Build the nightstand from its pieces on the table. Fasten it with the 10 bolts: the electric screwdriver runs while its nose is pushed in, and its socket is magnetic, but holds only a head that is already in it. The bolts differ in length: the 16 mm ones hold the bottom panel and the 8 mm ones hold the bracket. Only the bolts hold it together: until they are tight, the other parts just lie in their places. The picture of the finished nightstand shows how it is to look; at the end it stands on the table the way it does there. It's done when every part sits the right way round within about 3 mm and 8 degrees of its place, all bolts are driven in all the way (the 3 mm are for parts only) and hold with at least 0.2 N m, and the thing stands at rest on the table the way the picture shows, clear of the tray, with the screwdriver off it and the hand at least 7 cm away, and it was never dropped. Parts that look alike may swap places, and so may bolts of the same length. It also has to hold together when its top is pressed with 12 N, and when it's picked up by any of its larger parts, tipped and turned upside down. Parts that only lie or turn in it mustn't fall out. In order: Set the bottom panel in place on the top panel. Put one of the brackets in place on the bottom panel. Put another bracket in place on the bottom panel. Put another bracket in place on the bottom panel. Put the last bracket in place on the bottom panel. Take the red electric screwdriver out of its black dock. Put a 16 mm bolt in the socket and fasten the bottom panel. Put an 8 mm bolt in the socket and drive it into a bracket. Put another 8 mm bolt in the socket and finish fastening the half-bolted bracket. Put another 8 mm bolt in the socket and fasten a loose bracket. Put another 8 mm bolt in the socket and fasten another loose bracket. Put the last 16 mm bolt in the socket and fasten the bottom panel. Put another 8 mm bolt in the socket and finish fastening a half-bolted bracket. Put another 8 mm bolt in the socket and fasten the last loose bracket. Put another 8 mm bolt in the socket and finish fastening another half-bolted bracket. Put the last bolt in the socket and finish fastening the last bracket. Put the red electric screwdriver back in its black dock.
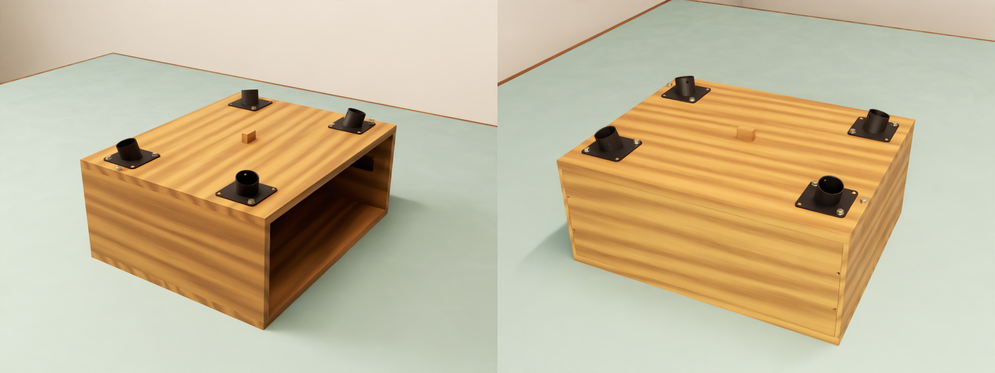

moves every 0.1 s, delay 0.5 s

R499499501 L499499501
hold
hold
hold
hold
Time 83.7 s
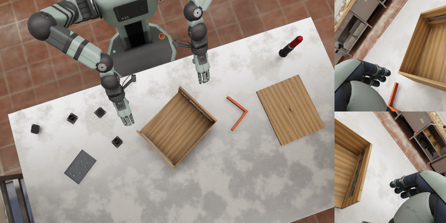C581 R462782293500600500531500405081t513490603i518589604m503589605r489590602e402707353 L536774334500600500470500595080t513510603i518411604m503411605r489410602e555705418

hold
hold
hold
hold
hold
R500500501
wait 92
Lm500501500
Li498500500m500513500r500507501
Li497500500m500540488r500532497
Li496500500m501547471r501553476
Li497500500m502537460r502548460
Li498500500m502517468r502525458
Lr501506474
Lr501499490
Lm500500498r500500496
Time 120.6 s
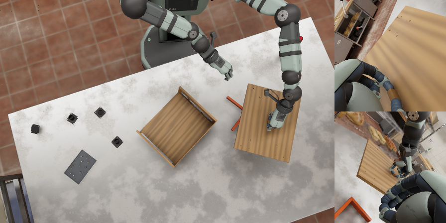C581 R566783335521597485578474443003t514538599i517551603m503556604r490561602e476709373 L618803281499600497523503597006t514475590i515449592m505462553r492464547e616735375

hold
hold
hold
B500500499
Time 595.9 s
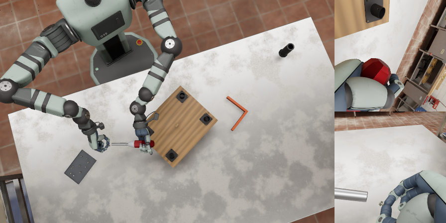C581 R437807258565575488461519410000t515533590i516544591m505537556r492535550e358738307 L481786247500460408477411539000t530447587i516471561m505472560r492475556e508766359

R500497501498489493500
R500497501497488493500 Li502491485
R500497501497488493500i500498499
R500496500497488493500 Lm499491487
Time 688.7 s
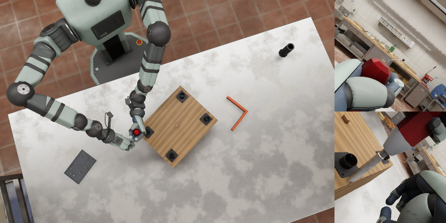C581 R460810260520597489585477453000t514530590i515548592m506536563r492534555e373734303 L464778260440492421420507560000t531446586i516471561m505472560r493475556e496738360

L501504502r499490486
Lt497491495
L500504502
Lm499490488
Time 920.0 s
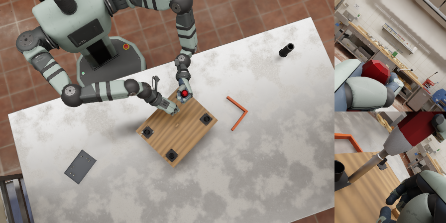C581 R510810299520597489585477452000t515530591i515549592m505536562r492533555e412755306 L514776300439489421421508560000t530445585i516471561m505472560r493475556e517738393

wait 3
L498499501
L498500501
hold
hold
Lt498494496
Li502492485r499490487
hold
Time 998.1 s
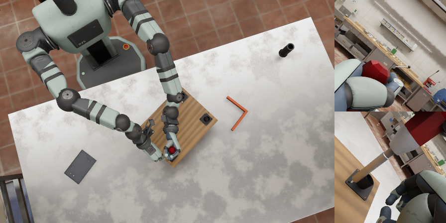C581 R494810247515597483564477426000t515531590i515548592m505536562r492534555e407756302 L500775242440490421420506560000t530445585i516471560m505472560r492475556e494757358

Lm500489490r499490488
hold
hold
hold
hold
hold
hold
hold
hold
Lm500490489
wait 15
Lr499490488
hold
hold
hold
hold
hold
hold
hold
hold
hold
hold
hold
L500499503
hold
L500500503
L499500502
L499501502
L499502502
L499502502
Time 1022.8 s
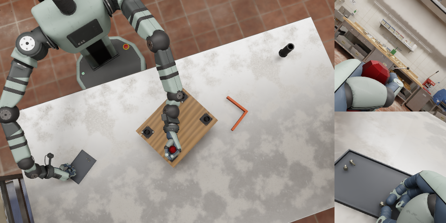C581 R381851232527588539569510429000t514531590i516548592m505536563r492534555e337775292 L500768242440490421420506560000t530445585i516471560m504472560r492475556e495753359

Rt500502498i501497498m500500498r500500498
Rm500500497
Rt500503498i500496498r500500497
Rm500500497
Rm500500497r500500498
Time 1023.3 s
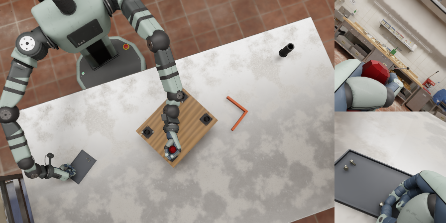C581 R381851232527588539569510429000t515534591i516545592m505536562r492534555e337775292 L500768242440490421420506560000t530445585i516471560m505472560r492475556e495753359

Ri501497498r500500498
Rm500500498
Rr500501498 Lm500490490
Rm500500499
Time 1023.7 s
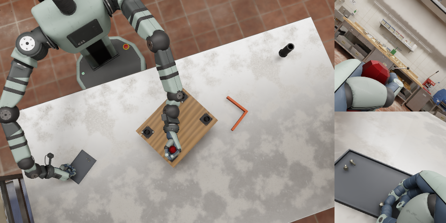C581 R381851232527588539569510429000t515533590i516544592m506537560r492534553e337775292 L500768242440490421420506560000t530445585i516471560m505472560r492475556e495753359

hold
hold
hold
Lt499495497i502492485
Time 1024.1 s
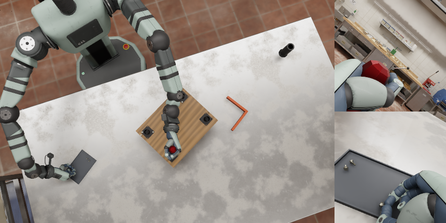C581 R381851232527588539569510429000t515533590i516544592m506537557r492534551e337775292 L500768242440490421420506560000t530445585i516471560m505472560r492475556e495753359

Lm499490489
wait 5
Lm500490489
Rt501503499
hold
Lm501490490
hold
hold
hold
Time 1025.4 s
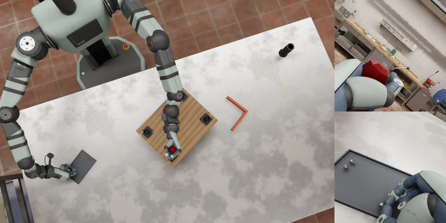C581 R381851232527588539569510429000t515533590i516544592m506537556r492535550e337775292 L500768242440490421420506560000t531445585i516471560m504472560r492475556e495753359

hold
hold
Lt498495497
hold
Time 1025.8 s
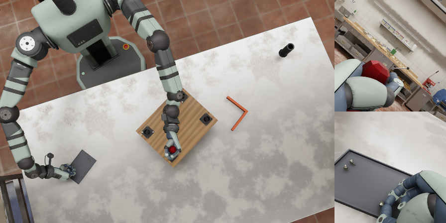C581 R381851232527588539569510429000t515533590i516544592m506537556r492535550e337775292 L500768242440490421420506560000t531445585i516471560m505472560r492475556e495753359

Lm500490489
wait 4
L497500503500500502500
L493501504499499505500
R500497502 L486504505498498510500t497495497m499490489
R500495502 L477508506497497516500
R501492502t501504498 L467512507496497522500r500490488
R502489502 L459514508495496528500
R505484504 L455515509495495531500
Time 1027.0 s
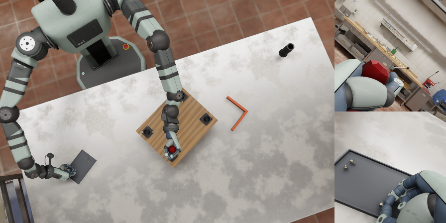C581 R381851232527588539569510429000t515533590i516544592m506537556r492535550e337775292 L500769242440489421420505560000t531445585i517471560m505472560r492475556e495752359

R508480506 L453516509495495533500
R514476509 L453515509494496532500
R520474512501500499500 L453516509494496531500m500490490r499490488
R525474514 L457515507495496528500
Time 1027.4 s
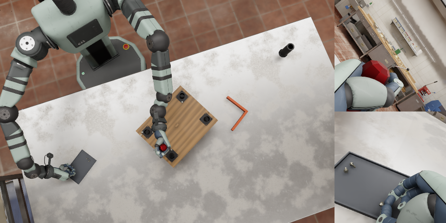C581 R381849232527588539569510429000t515533590i516544592m506537556r492535550e336774293 L489773244449470419419485556000t530445585i516471560m504472560r493475556e494752358

R528474514 L461513505496496523500
R530474515500500499500 L469510503497497516500
R530474516501500498500 L477507502498499509500m501490489
R529475516 L486504501499500505500
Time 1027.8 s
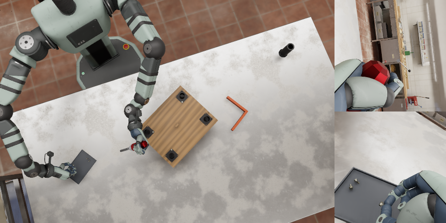C581 R386841234527588539569510429000t515533590i516544592m506537556r492535550e333770293 L470779247476445420430453554000t530445585i516471560m504472560r493475556e491760355

R530474515 L492502501t498495497
R527477514500501499500 L496500501i501491485
R522481512
R516486508e507500497
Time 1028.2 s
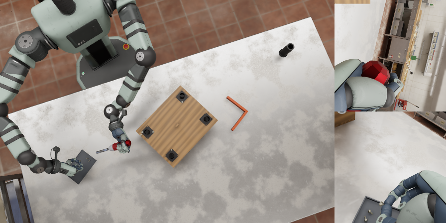C581 R398830240529587540569510428000t515533590i516544592m506537556r492535550e331765294 L455785249498437423444436553000t530445585i516471560m504472560r493475556e481771350

R511490506
R505496504501500500500
R502497502
hold
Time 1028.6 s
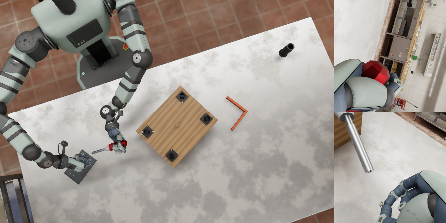C581 R409821245530586540569510428000t515533590i516544592m506537556r492535550e332762294 L452786249500436423446435554000t530445585i516471560m505472560r493475556e477773349

hold
R500499502
hold
hold
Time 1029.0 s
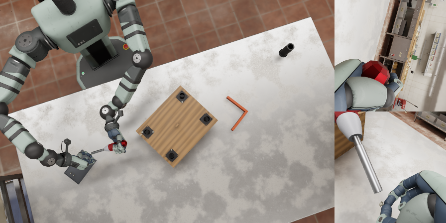C581 R413817247530586541569510428000t515533590i516544592m506537556r492535550e333761293 L452786249500436423446435554000t530445585i516471560m505472560r493475556e477773349

Lm500490490
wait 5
Lt499495497r499490487
hold
Ri500497499
Li502492485
hold
Lm499490489
hold
hold
hold
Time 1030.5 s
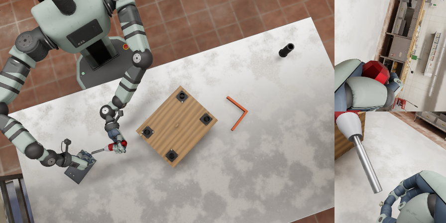C581 R413817247530586541569510428000t515533590i516544592m506537556r492535550e334761293 L452786249500436423446435554000t531445585i516471560m505472560r493475556e477773349

Lm500490489
hold
hold
hold
Lm501490489
Lt498495497
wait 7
Lt497495497
hold
Lm500490490
hold
hold
hold
Lr499490488
hold
hold
hold
hold
hold
hold
R500499502500500499500 Lt498495497
R500499502501501498500 Li501491485
R499499501503502496500
R499498501504502494500
R499499502505503492500
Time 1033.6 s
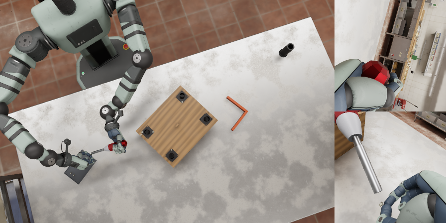C581 R413817247530586541569510428000t515533590i516544592m506537556r492535550e334761293 L452786249500436423446435554000t530445585i516471560m505472560r492475556e477773349

R499499502507503490500
R498499502507503489500
R499499502507504489500
R499499503508504490500
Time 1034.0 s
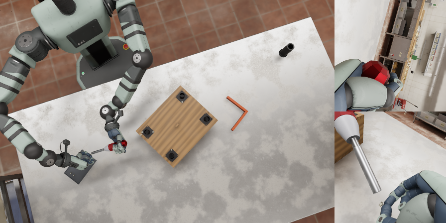C581 R413817247535583543568509427000t515533590i516544592m506537556r492535550e333762294 L452786249500436423446435554000t530445585i516471560m505472560r492475556e477773349

R499499502508504490500
R499499502507504489500
R499499502507504489500 Lm499490489
R499499503507504489500
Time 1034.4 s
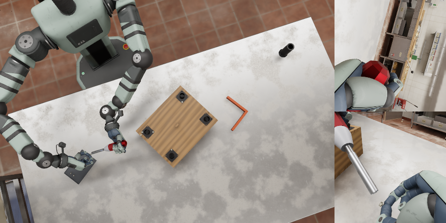C581 R413817247548573548565507425000t515533590i516544592m506537556r492535550e330765295 L452786249499436423446435554000t530445585i516471560m505472560r492475556e477773349

R499499502507504489500
R499499502508504489500
R500499502508504489500 Lm500490489
R500499503507504490500
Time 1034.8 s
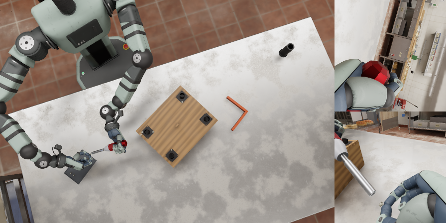C581 R413816247562559553562505422000t515533590i516544592m506537556r492535550e326769297 L452786249500436423446435554000t530445585i516471560m505472560r492475556e477773349

R500499503506504490500 Lm501490489
R500499502506503492500
R500499502505502493500 Li502492485
R500499502503502495500
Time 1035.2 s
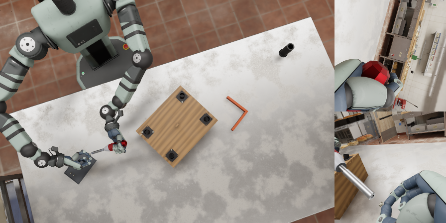C581 R413816248573541555558505419000t515533590i516544592m506537556r492535550e324774299 L452786249499436423446435554000t530445585i516471560m504472560r492475556e477773349

hold
R500499502501500499500 Lt499495497
R500498502500500499500
hold
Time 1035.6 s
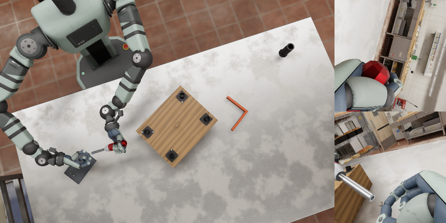C581 R413815248580526554555505417000t515533590i516544592m506537556r492535550e323778300 L452786249499436423446435554000t530445585i516471560m505472560r492475556e477773349

hold
Rt500503498
Ri501497498
hold
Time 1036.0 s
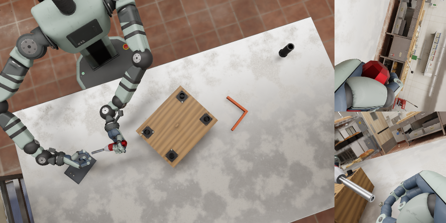C581 R413816248581522554554505416000t515533590i516544592m506537556r492535550e322779301 L452786249500436423446435554000t531445585i516471560m505472560r492475556e477773349

hold
hold
hold
hold
hold
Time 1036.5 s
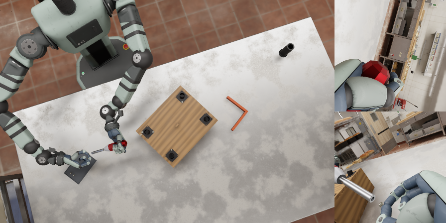C581 R413815248582522553554505416000t515533590i516544592m506537556r492535550e322779301 L452786249500436423446435554000t531445585i516471560m505472560r492475556e477773349

hold
Lt498495497
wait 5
Lm500490490
hold
Lt497495497
hold
hold
hold
Rt501504498
hold
hold
hold
Lr500490487
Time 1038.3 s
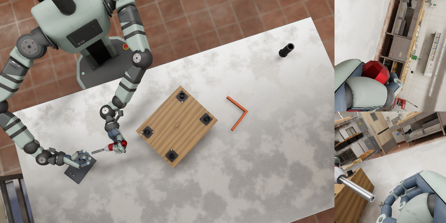C581 R413815248582522553554505416000t515533590i516544592m506537556r492535550e322779301 L452786249500436423446435554000t530445585i516471560m505472560r492475556e477773349

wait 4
R501499501501499501500 Lt498495497
R501499501503499501500
R500498502505498501500
R500498502507497502500 Lr499490487
R501499502509496502500
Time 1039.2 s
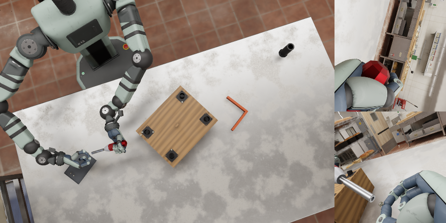C581 R413815248582522553554505416000t515533590i516544592m506537556r492535550e322779301 L452786249500436423446435554000t530445585i516471560m505472560r493475556e477773349

R501499502509496502500 Li501491485m500490489
R500499502508496502500
R500499502507497502500
R500499501505498502500
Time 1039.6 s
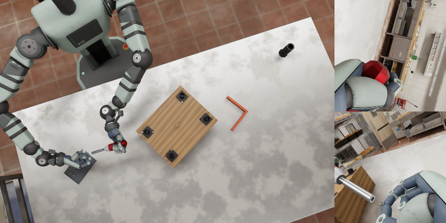C581 R413815248580521556555509417000t515533590i516544592m506537556r492535550e323779300 L452786249500436423446435554000t530445585i516471560m505472560r493475556e477773349

hold
R501499502501499500500
hold
hold
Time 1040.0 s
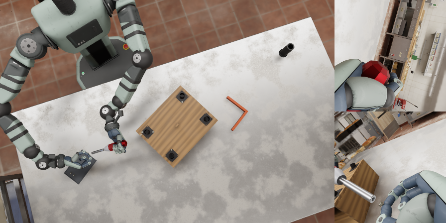C581 R413815249576515563559521422000t515533590i516544592m506537556r492535550e326779298 L452786249500436423446435554000t530445585i516471560m505472560r493475556e477773349

hold
hold
hold
hold
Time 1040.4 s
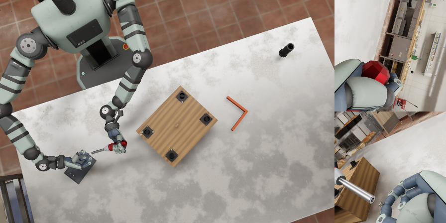C581 R413815249575513565561526425000t515533590i516544592m506537556r492535550e328778297 L452786249500436423446435554000t530445585i516471560m505472560r493475556e477773349

hold
hold
hold
Lt499495497r499490488
hold
hold
hold
hold
Li502492485
hold
hold
hold
hold
hold
hold
Lt498495497
hold
hold
hold
hold
hold
hold
hold
hold
Lt497495497
hold
hold
hold
hold
hold
hold
hold
hold
hold
hold
hold
Lt498495497
hold
hold
hold
hold
hold
Li501491485
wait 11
R500498502
R501497502499499500500
R502496503
R504496503499498500500
R505496503499497500500
R505496503
R504497503 Lt499495497
R503499503 Li502492485
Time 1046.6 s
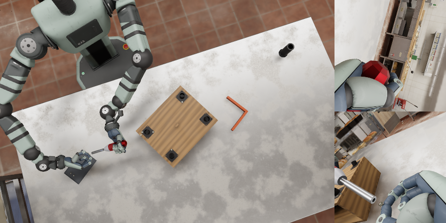C581 R413815249574513566562525425000t515533590i516544592m506537556r492535550e328778297 L452786249499436423446435554000t530445585i516471560m505472560r493475556e477773349

R503500502
hold
R502500502500500501500 Lm500489490
R502499502499500504500
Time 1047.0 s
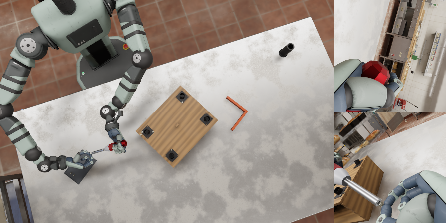C581 R415814249572514568564525427000t515533590i516544592m506537556r492535550e329778296 L452786249500436423446435554000t530445585i516471560m505472560r493475556e477773349

R501498502498500507500
R501497502497501510500
R501497502497501512500
R500496502497501513500
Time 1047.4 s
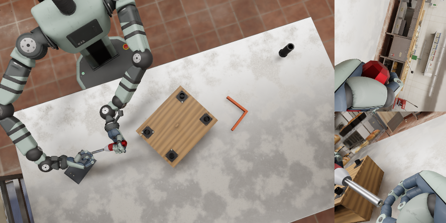C581 R416814249572514568564525427000t515533590i516544592m506537556r492535550e330778296 L452786249500436423446435554000t531445585i516471560m505472560r493475556e477773349

R500497502497501514500i500497499e505488496
R500497502497501515500
R500496502497500515500
R500496502497500514500 Lm500490489r498490487
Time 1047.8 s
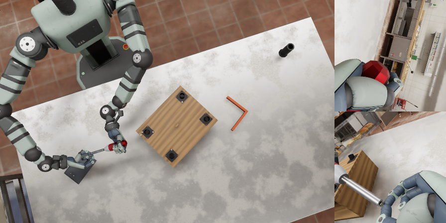C581 R416814249571524567560530426000t515533590i517544592m506537556r492535550e330774296 L452786249499436423446435554000t531445585i516471560m505472560r493475556e477773349

R501497502498500514500 Lt498495497
R501498502502497514500 L500499502
R501498501507495512500 Lr499490487
R501498501508495510500
